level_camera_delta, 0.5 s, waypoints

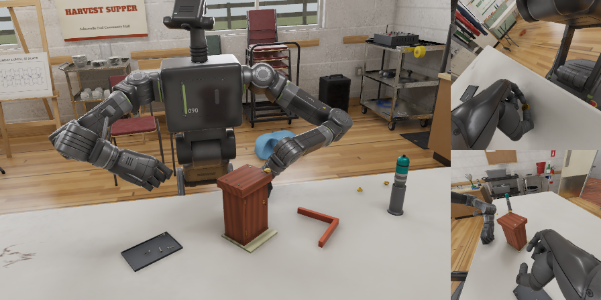R -198 423 822, 25 76 60, 92 0 -38, 15, tips 17 26 106, 17 69 107, 6 43 74, -10 40 66, -22 39 59. L 76 653 1064, 0 100 0, 98 0 -21, 6, tips 17 -32 106, 18 -62 107, 6 -45 65, -10 -42 58, -22 -41 53. Base. Camera 654, -2 40 92, 100 5 0

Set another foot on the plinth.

R500500500500500500501t500500500m500500500r500500500l500500499 L500488499500500500494t501496499i501505498m500500498r500499498l500499498 B500500500
